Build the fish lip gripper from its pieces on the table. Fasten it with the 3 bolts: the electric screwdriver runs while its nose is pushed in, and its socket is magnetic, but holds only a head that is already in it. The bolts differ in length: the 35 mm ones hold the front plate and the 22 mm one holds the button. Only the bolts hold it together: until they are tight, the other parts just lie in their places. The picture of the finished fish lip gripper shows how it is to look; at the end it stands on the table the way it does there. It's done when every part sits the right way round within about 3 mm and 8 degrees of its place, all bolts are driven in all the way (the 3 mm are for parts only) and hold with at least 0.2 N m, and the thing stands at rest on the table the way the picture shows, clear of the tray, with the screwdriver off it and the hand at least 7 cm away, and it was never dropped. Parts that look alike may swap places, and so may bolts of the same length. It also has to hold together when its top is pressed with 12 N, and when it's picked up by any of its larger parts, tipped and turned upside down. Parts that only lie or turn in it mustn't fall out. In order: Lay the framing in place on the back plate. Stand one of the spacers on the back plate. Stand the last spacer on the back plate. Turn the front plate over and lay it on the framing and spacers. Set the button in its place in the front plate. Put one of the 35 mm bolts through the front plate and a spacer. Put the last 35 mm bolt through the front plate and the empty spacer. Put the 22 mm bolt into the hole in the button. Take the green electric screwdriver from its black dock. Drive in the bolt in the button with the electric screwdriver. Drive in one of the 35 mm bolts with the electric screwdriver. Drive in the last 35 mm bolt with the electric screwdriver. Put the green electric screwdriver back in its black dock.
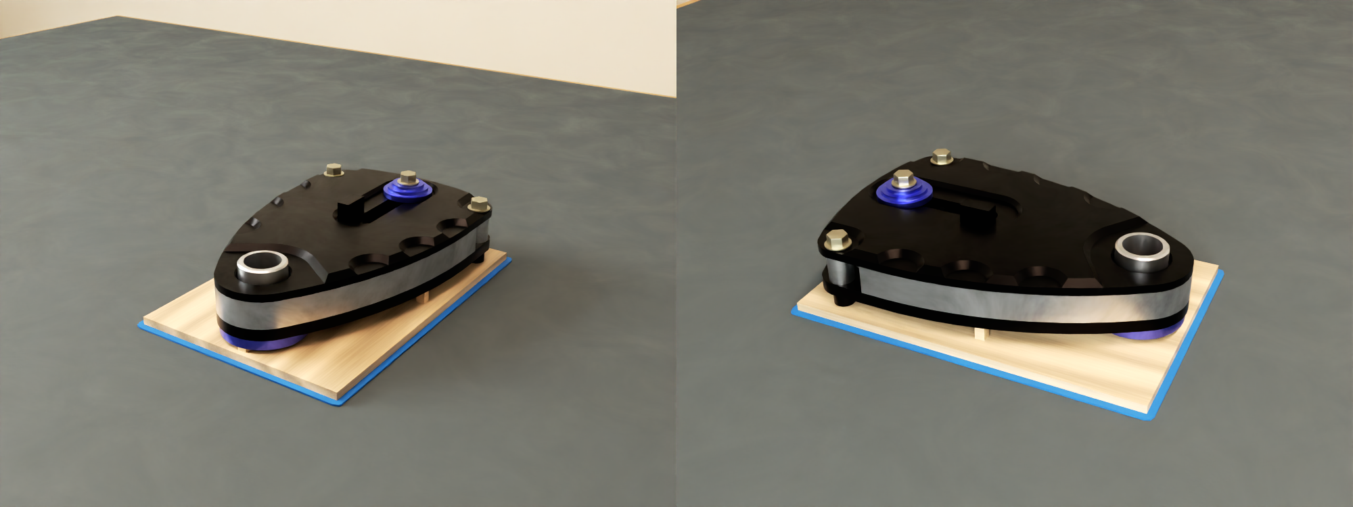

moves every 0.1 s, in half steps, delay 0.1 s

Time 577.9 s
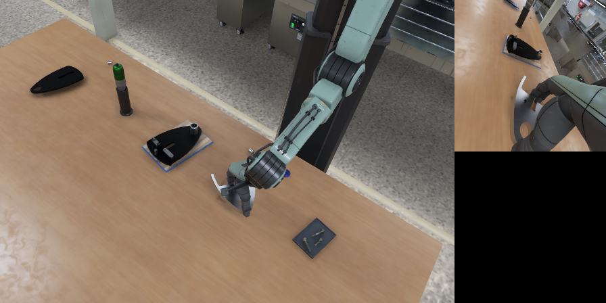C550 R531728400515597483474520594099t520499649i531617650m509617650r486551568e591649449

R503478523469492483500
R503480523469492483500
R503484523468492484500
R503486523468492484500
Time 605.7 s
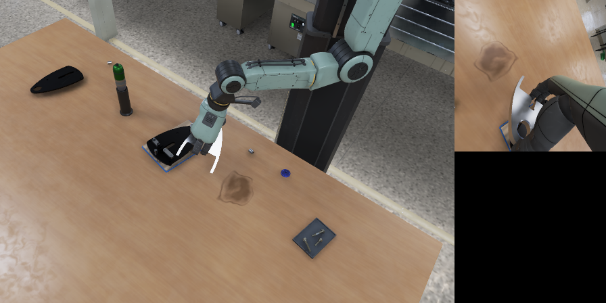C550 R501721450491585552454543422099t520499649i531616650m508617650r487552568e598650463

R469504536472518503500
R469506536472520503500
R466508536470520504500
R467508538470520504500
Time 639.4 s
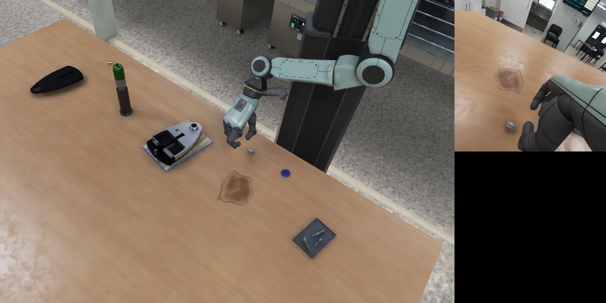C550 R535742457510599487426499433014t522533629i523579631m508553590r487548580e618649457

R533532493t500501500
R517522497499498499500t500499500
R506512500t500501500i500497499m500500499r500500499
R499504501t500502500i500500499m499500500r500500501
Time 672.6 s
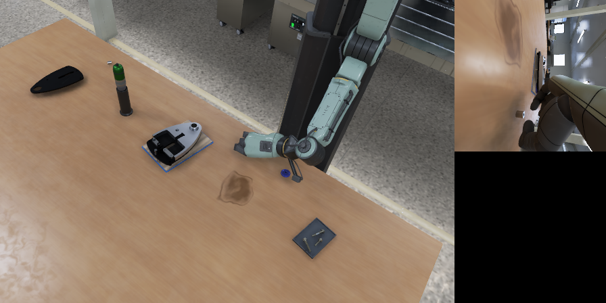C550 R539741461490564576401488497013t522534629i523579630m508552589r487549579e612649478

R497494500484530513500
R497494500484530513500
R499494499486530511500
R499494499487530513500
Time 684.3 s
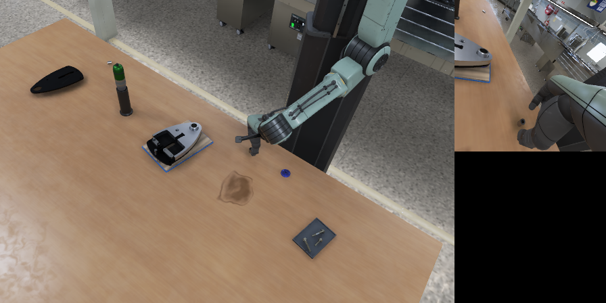C550 R543738458504600507492493599025t519526649i520588650m508552589r487549579e613650471

Rt500504499i500494499
Rt501515496i502483496m500500497r500500497
Rt502526491i504474491m500500496r500500496
R500502500t502521494i503480494m500500496
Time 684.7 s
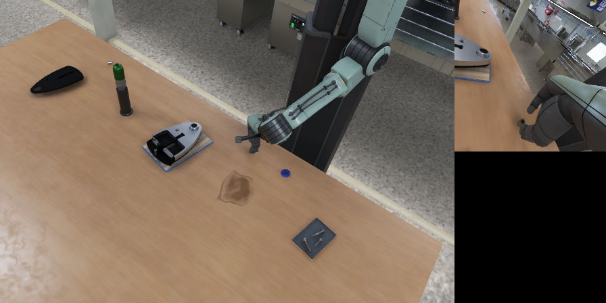C550 R543738458504600507492493599003t520540646i522571648m508552587r487549577e613650471

R500506500t501506499i501496499m500500496r500500497
R500512500t499486505i498513505m500500503r500500504
R500516500t499486504i498515504m500500503
R501520501i498510503
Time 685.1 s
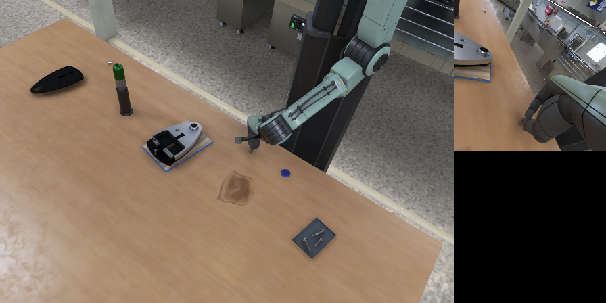C550 R543740458504600507492493599000t520542647i522570648m508552586r487548577e612650471

R500520500i499505501m500500503
R500516500
R500508500
R500504500
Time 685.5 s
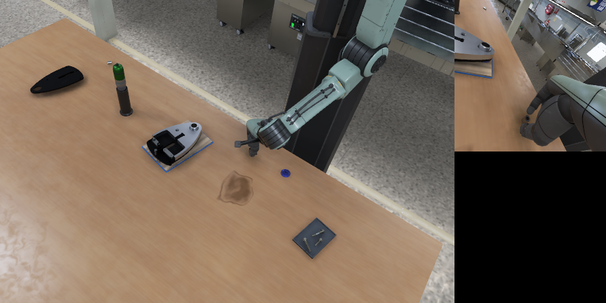C550 R543744458504600507492493599012t520535648i521578650m508552590r487549580e611650470

R500502500
hold
Rt500501500i500499500
Rt500504500i500495500
Rt500504500
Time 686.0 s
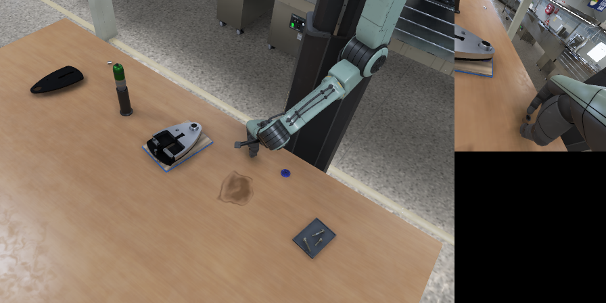C550 R543744458504600507492493599010t520536648i521577650m508552590r487549580e611650470

Rt500504500i501495500
Rt500503500i501495500
Rt500503500i501495500
Rt499503500i500495500
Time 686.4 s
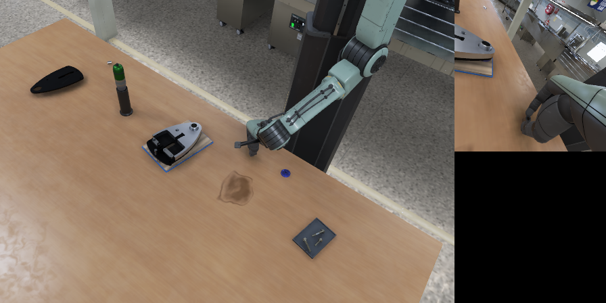C550 R543744458504600507492493599003t520540649i522571650m508552590r487549580e611650470

Rt500501500i500498500
Rt501504499i501495498m500500497r500500498
Rm500499496r500500496
Rt501506498i501494498m500500496
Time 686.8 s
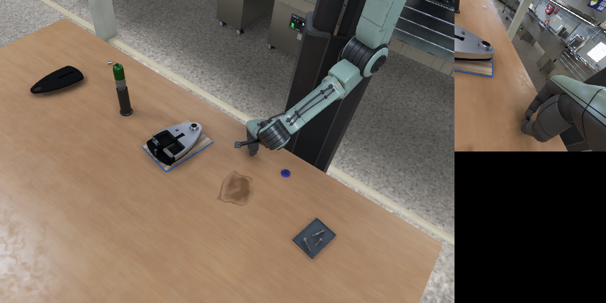C550 R543744458504600507492493599001t520540649i522569650m508552587r487549577e611650470

Rm500500496r500500497
Rm500500496r500500497
Rm500500496r500501497
Rr500501497
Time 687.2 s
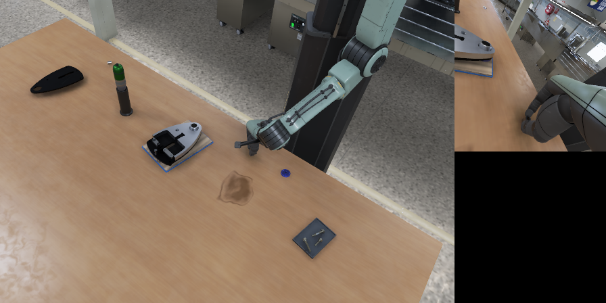C550 R543744458504600507492493599001t520541648i522569650m508552582r487549573e611650470

Rm500501498r500501498
hold
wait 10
R500494500
R500486500
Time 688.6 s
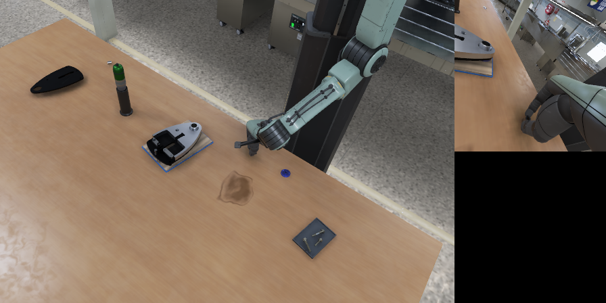C550 R543744458504600507492493599001t520541648i522569650m508553580r487550571e611650470

R493476499501498501500
R483470494501492501500
R469470488500484500500
R455472485500478500500
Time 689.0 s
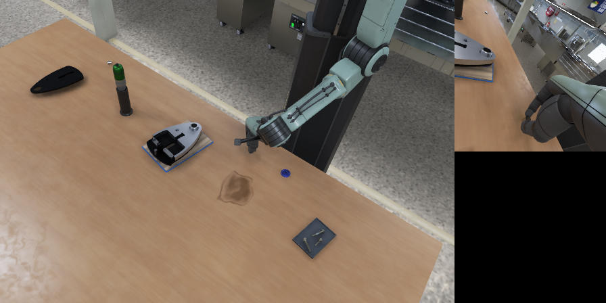C550 R540738457503600508487493599001t520541648i522569650m508553580r487550571e612650470

R438476482500472500500
R427480480500468500500
R424482477501464501500
R424482477501464501500
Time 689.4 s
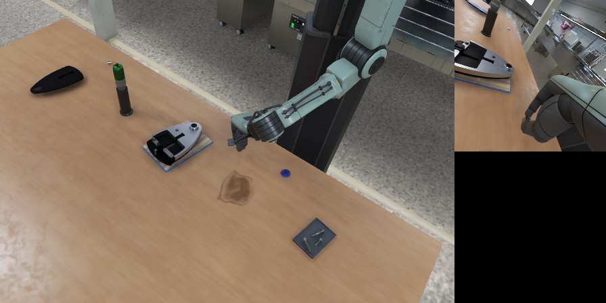C550 R525733453503600508466493594001t520541648i522569650m508553580r487550571e608650467

R428486478501466501500
R429490480500466503500
R427492480500466503500
R424492479500464503500
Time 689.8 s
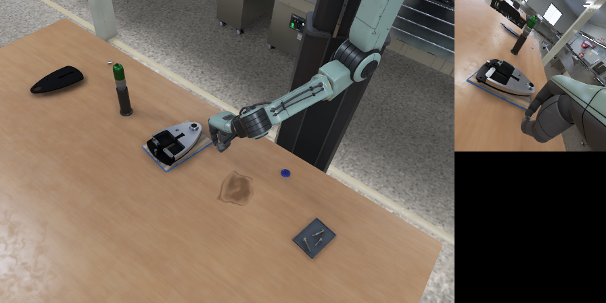C550 R509731448500600509442493581001t520541648i522569650m508553580r487550571e602651463

R422492478500464503500
R424496477499464501500
R422498478499464501500
R424500479500464503500
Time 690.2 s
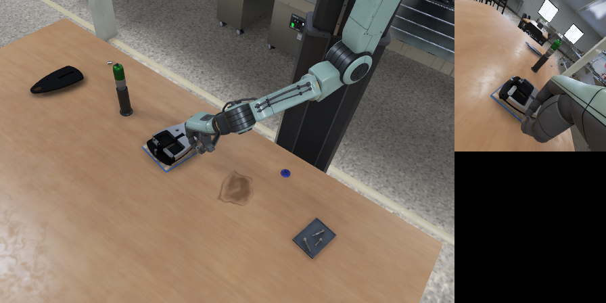C550 R491730443498600509422493562001t520541648i522569650m508553580r487550571e594650460

R429504480500466503500
R437508481499470501500
R452514485499478501500
R469516491499486501500
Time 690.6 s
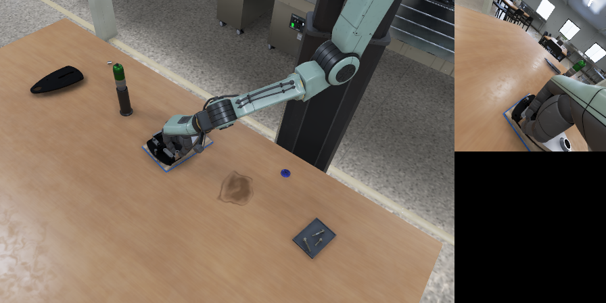C550 R475731439496600508410493542001t520541648i522569650m508553580r487550571e585649457

R486516494499492501500
R496512496
R501508499
hold
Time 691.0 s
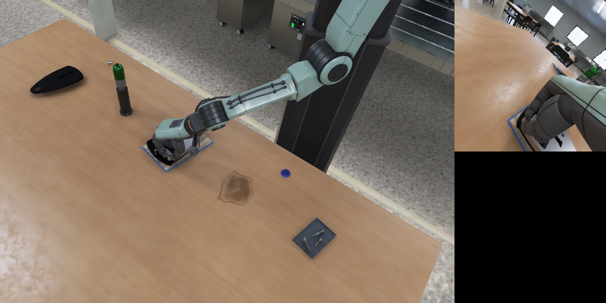C550 R472734438495600507408493537001t520541648i522569650m508553580r487550571e582648456

hold
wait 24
Rt501505499
hold
hold
